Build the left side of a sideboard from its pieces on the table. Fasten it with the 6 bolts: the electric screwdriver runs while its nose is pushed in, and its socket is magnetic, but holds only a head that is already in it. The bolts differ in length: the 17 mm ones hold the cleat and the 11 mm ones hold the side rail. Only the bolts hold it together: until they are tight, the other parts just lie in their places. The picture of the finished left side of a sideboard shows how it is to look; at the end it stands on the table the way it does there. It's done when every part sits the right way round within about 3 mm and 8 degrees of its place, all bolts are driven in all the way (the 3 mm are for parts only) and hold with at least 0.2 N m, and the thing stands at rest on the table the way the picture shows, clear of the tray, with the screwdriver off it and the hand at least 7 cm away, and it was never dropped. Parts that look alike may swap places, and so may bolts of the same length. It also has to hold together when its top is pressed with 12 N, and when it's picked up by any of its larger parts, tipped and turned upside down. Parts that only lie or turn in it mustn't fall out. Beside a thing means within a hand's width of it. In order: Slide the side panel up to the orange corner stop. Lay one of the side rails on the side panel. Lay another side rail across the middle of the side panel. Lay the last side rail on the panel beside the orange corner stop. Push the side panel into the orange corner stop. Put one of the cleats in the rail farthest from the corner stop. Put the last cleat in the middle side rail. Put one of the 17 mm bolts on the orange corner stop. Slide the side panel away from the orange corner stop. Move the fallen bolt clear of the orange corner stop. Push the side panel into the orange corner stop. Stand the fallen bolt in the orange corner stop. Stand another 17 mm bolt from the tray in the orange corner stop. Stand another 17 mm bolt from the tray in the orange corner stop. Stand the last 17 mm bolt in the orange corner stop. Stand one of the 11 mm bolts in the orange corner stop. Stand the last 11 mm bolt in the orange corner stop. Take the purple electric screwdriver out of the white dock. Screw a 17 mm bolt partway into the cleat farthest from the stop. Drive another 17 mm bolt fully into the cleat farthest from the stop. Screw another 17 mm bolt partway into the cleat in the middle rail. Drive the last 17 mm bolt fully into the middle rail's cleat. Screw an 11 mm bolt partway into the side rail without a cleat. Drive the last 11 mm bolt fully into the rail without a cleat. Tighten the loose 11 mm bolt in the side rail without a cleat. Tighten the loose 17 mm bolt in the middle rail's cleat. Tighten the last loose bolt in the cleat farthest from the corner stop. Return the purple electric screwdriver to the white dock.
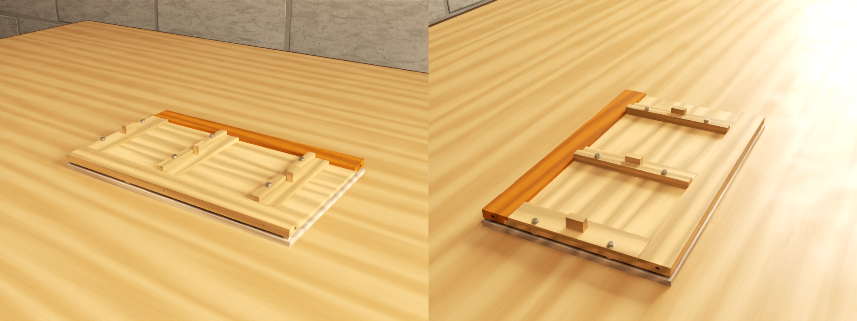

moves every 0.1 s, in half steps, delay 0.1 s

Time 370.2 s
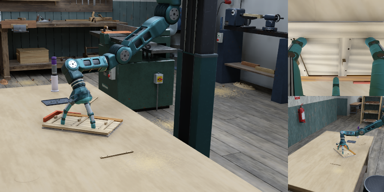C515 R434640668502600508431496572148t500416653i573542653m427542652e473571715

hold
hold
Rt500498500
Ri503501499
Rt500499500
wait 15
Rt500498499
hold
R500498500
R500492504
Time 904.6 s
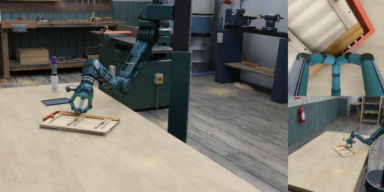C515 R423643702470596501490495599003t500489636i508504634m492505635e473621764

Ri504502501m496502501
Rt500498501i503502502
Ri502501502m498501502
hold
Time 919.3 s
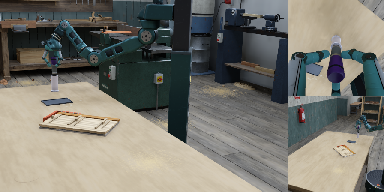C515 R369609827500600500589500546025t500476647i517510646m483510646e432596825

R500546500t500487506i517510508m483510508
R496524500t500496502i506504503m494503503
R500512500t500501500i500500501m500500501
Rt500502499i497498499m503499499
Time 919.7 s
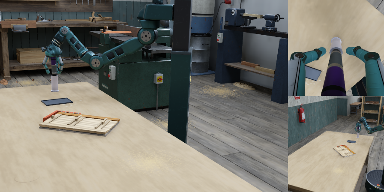C515 R369617827500600500589500546058t500463653i533519654m468519653e435600825

R500502500
hold
hold
hold
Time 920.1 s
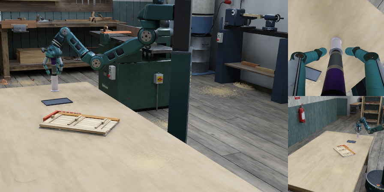C515 R369618827500600500589500546052t500466652i530517653m470517653e435601825

hold
R502500500t500501499i497499499m502499499
R500502500t500506499i492495498m508496498
R500504500t500510497i487492495m513492495
R500504500t500513496i484491494m516491494
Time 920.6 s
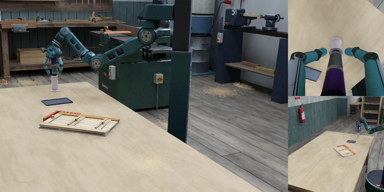C515 R369618827500600500589500546047t500467652i527516652m472516652e435601825

R500504500t500510497i488493495m512493495
R500504500t500495503i508505504m492505504
R500504500t500491504i511506505m489506505
R500506500t500491504i512507505m488507505
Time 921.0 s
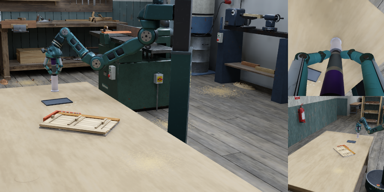C515 R369618827500600500589500546027t500476650i518511649m482510649e435601825

R500506500t500497501i504503501m495503502
Rt500501500i499499500m501500500
Rt500507499i493496499m506497499
R500504500500500498500i494497499
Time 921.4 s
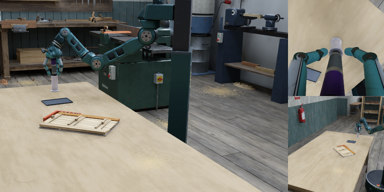C515 R369619827499600500589501546047t500469653i528516653m472516653e436602825

Rt500506500i495497500m505497500
Rt500501499i498499499m502499499
Rt500506498i492495497m508495497
Rt500511495i485491493m515492493
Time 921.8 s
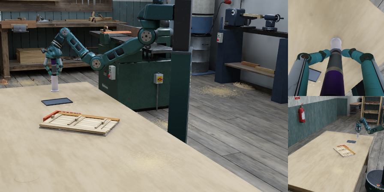C515 R369619827500600500589500546033t500476652i522513653m478513653e435601825

Rt500517493i479488489m521488489
Rt500524488i472484482m526485483
R500506500
Ri473484482
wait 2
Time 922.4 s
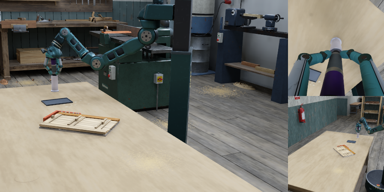C515 R369619827500600500589500546023t500479651i517510651m484509650e436601825

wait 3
Rm524486484
hold
Ri474484482
Ri474484482
Ri474484482
Rt500523488i474484482
Ri474484482
Ri474484482
Ri474483482
Ri474483482
Ri474483482
Ri474483482
Ri474483482
Ri474483482
Ri474483482
Ri474483482
Ri474483482
Ri474483482
Ri474483482
Ri474483482
Ri474483482
Rt500523487i474483482
Ri474483482
Ri474483482
Ri474483482
Ri474482482
Ri474482482
Ri474482482
Ri474482482
Ri475482482
Ri475482482
Ri475482482
Ri475482482
R500502500i475482482
R500498500i475482482
R500482500i475482482
R500462500i475482482
R500436500i475482482
R500422500i475482482
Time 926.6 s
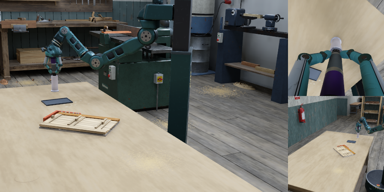C515 R369616827500600500589500546023t500479651i517510651m484509650e434599825

R500412498i475482482
R500412492i475482482
R499426476500498500500i475481482m523486485
R496448458500494500500i475481482m523486485
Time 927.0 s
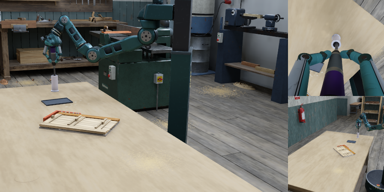C515 R369599826500600500589500546023t500479651i517510651m484509650e429588825

R495472436500490500500i475481482m523485485
R494490416500486500500i475481482m523485485
R495504400500484500500i475481481m523485484
R497510394500484500500i475481481m523485484
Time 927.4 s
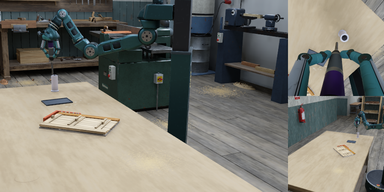C515 R368592814500600500586500552023t500479651i517510651m484509650e426583818

R503512394500484500500i475481481m523485484
R507512394500484500500i475481481m523485484
R511512395500484500500i475481481m523485484
R515514395498484500500i475481481m523485484
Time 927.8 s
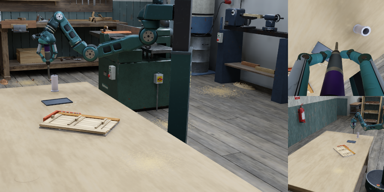C515 R368594792501600500579499561023t500479651i517510651m484509650e426585805

R519514397498484500500i475481481m523485484
R523512397500482500500i475481481m523485484
R527510397500482500500i475481481m523485484
R531510398500484500500i475481481
